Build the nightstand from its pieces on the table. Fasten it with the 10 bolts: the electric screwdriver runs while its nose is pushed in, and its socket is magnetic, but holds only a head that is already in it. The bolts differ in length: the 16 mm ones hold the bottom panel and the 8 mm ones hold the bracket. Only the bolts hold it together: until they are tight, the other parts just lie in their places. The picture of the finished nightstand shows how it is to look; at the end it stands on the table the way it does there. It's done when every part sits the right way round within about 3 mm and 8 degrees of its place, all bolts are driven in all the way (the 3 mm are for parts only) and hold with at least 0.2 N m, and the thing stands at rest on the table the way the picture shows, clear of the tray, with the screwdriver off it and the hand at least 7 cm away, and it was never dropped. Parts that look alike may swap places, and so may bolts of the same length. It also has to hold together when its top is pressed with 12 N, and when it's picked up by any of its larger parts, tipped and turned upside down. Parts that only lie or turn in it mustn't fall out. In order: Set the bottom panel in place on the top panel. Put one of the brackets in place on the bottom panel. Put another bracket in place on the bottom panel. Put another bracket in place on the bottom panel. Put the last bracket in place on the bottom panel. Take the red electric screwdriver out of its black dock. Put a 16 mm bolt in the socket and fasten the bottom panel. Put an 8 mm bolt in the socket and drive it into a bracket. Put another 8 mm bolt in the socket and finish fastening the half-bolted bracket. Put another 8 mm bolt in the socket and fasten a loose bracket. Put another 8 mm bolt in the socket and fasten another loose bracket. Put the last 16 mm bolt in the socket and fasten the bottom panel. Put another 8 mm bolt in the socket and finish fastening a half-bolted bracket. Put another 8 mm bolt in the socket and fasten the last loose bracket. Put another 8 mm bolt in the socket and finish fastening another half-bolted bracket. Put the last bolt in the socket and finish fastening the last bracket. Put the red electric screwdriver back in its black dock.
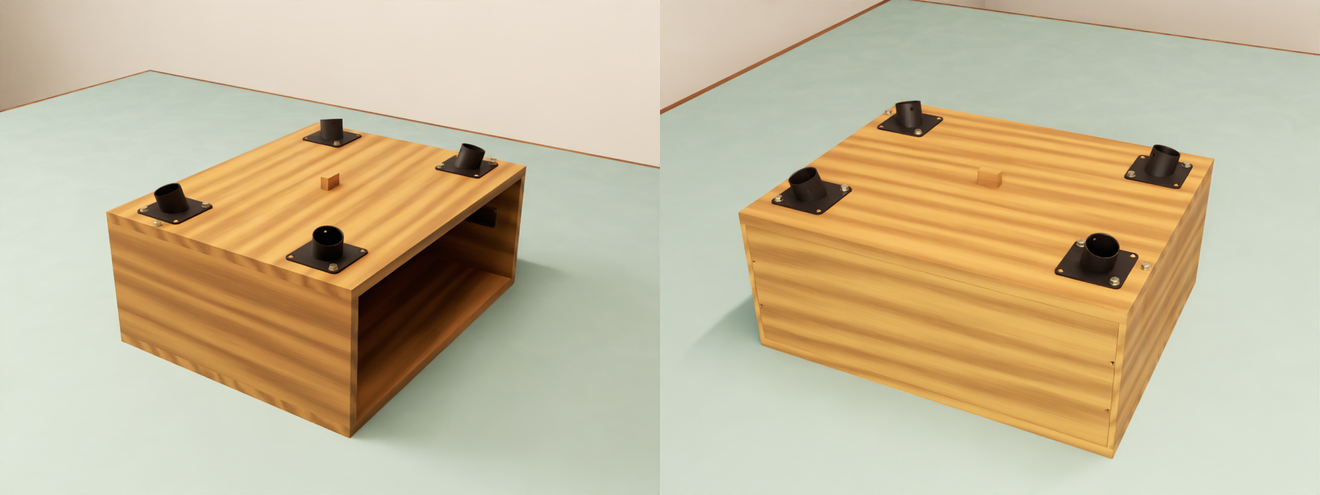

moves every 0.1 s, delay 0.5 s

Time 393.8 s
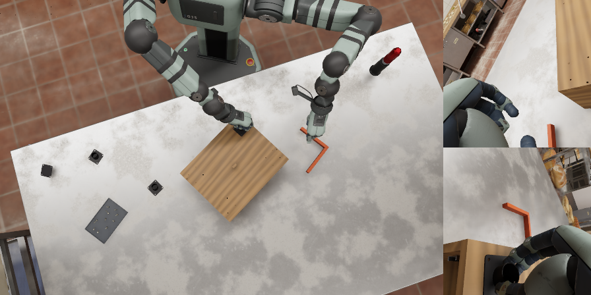C581 R521815316500596473600500502013t512527604i520552605m505552605r491535552e448731363 L576791307501600500508500600015t514481591i514441592m506464562r492466555e613752384

Rt501502499i500499499
Rt501503500
Rt501506499i499498500m500496499r500501499
Rt502507499i499497500r500500498
Rm500496498
Rt501504499i500498499m500497498r500500498
Rt501503499
Rt501502500i500499500m500498500
Rt500501500i500500501m500499500r500500501
Rt501500500m500501500
Rt500499500i500501500m500501500
Rm500502500
Rt500499499i500502499m500502500
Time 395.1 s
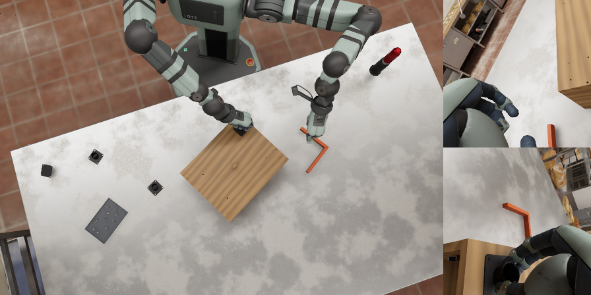C581 R521815316500596473600500502013t512526605i520552606m505552605r491534550e448731363 L576791307501600500508500600015t514481591i514441592m506464562r492466555e613752384

Rt500496500i499505500m500504500
Rt500494500i500507500m500506500r500499502
Rt501495500i500505500r500499503
Rm500503500r500500503
Rt501498500r500500503
hold
Rt500497500i500502500m500502500
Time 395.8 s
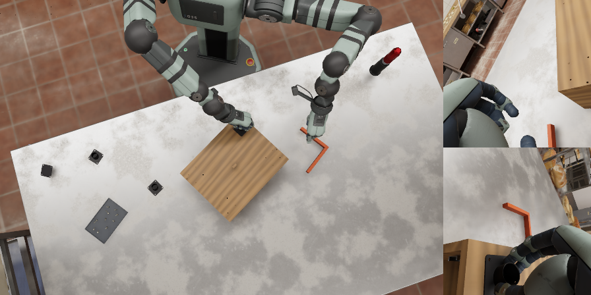C581 R521816316500596473600500502019t512524604i520556605m505556605r491534551e448731363 L576791307501600500508500600015t514481591i514441592m506464562r492466555e613752384

Rt500496500i500504500m500503500
Rm500503500
R499498502
hold
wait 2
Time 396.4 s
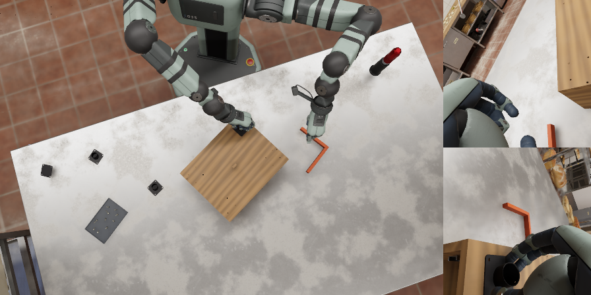C581 R521816316500596473600500502028t513519604i520560605m505560605r492534555e448731363 L576791307501600500508500600015t514481591i514441592m506464562r492466555e613752384

R499496502
R499491503
R500483505
R500479507
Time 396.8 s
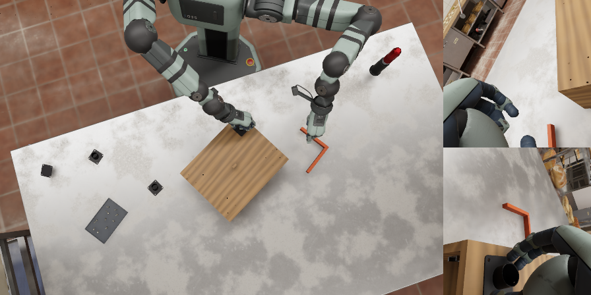C581 R521815317500596473600500502035t512516604i520563605m505563605r492534555e448731363 L576791307501600500508500600015t514481591i514441592m506464562r492466555e613752384

R499479507
R499484506
R499491504
hold
hold
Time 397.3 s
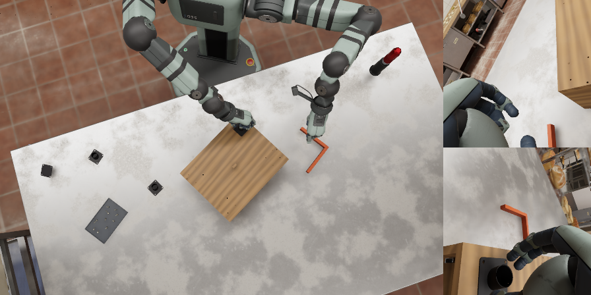C581 R521812317500596473600500502035t512516604i520563605m505563605r492534555e448728365 L576791307501600500508500600015t514481591i514441592m506464562r492466555e613752384

hold
hold
hold
hold
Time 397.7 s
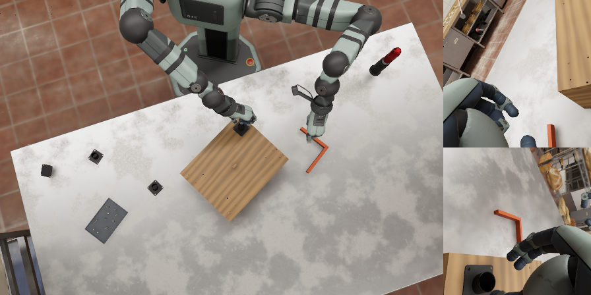C581 R521805319500596473600500502035t512516604i520563605m505563605r492534555e447724367 L576791307501600500508500600015t514481591i514441592m506464562r492466555e613752384

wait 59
R496500501500501499500
R491501500500504498500
R481504498500510497500
R469506496500517495500
R458508495501523494500
R452509495501526493500
R449510494501528492500
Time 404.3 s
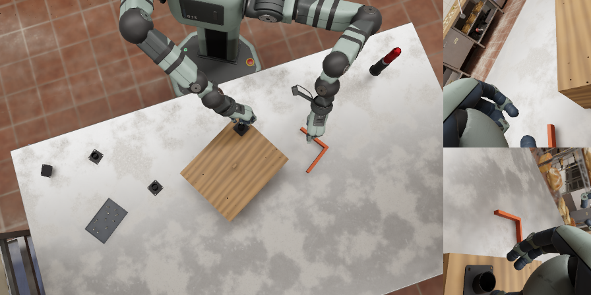C581 R521805319501596473600500501035t512516604i520563605m505563605r492534555e446724367 L576791307501600500508500600015t514481591i514441592m506464562r492466555e613752384

R448511494501529492500
R448511493501529492500e465508503
R448511493501528492500
R447510493501528492500
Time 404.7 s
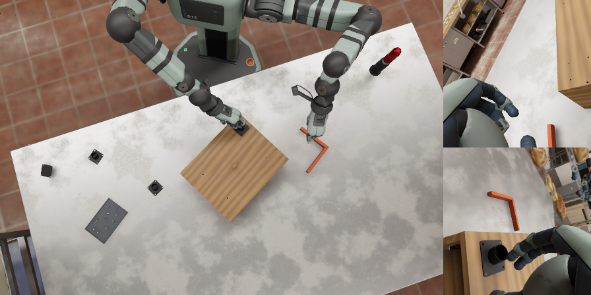C581 R509808318501597474597493478035t512516604i520563605m505563605r492534555e436722368 L576791307501600500508500600015t514481591i514441592m506464562r492466555e613752384

R448510494501529492500
R448510494501529492500
R449510494501529492500
R449509494501528492500
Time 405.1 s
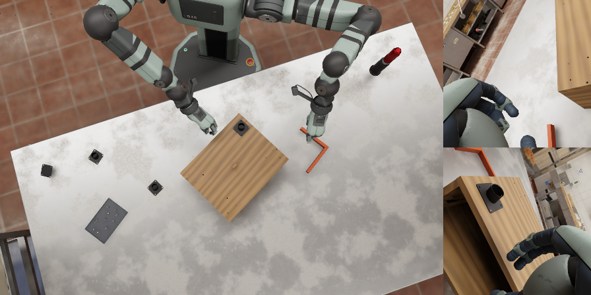C581 R487813315502597475578483440035t512516604i520563605m505563605r492534555e421724370 L576791307501600500508500600015t514481591i514441592m506464562r492466555e613752384

R449509494501528492500
R448510494501529492500
R449511493501529492500e486512502
R449511493501528492500
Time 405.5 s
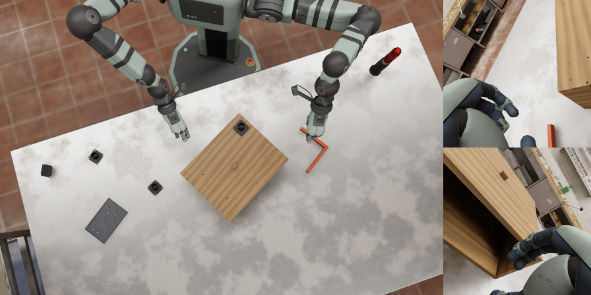C581 R465817311503597476544477413035t512516604i520563605m505563605r492534555e409727372 L576791307501600500508500600015t514481591i514441592m506464562r492466555e613752384

R448511494501528492500
R448510494501529493500
R448510493502529493500
R449510493502529492500
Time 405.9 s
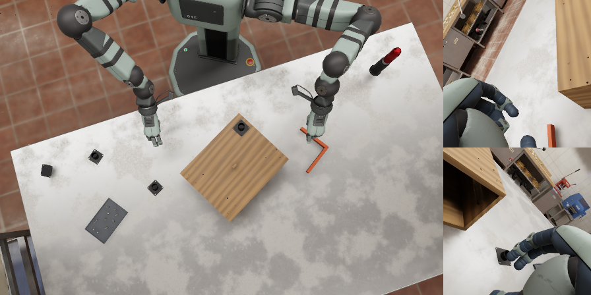C581 R443822309505597476501476403035t512516604i520563605m505563605r492534555e402730375 L575791307501600500508500600015t514481591i514441592m506464562r492466555e613752384

R448510493501529492500
R448510494501529492500
R449510494501528492500e495519496
R452509494501527493500
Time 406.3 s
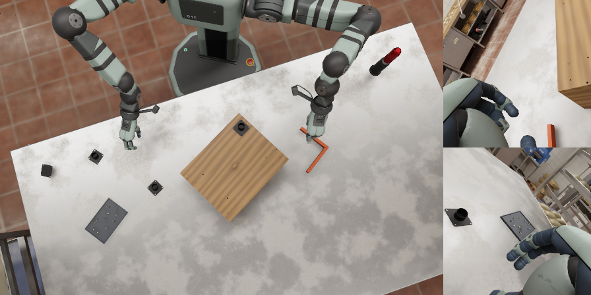C581 R421827305506597475458480411035t512516604i520563605m505563605r492534555e397735376 L575791307501600500508500600015t514481591i514441592m506464562r492466555e613752384

R457508495501525494500
R466506496500519495500
R477504497500513496500
R487502499500507498500
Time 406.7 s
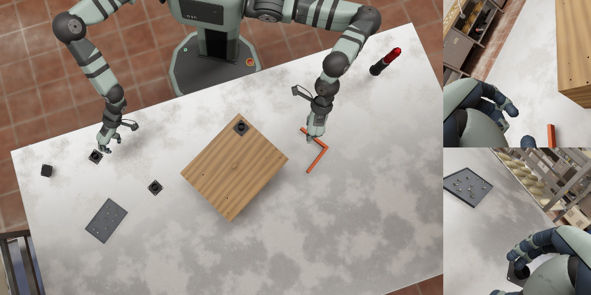C581 R399831302507597475423489437035t512516604i520563605m505563605r492534555e395741375 L576791307501600500508500600015t514481591i514441592m506464562r492466555e613752384

R495500501500503500500
hold
hold
hold
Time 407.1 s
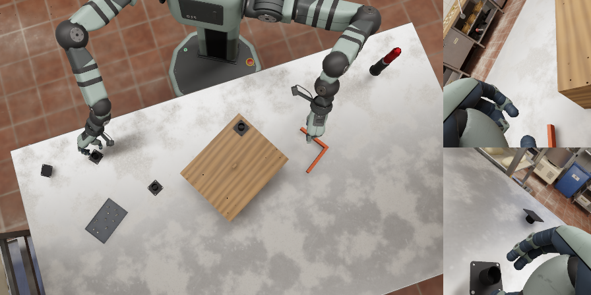C581 R382835300507596474406498466035t512516604i520563605m505563605r492534555e394748373 L575791307501600500508500600015t514481591i514441592m506464562r492466555e613752384

R500500501
hold
hold
hold
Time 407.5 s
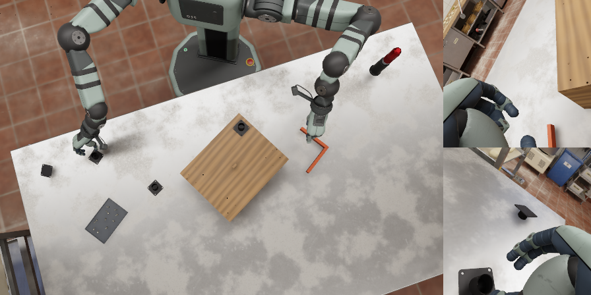C581 R377836299507596473403500475035t512516604i520563605m505563605r492534555e395749372 L575791307501600500508500600015t514481591i514441592m506464562r492466555e613752384

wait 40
R500502500
R500505500500501500500
R500510499500502500500
R500515498500502500500
R501517498499502500500
R500515498
R500512497500501501500
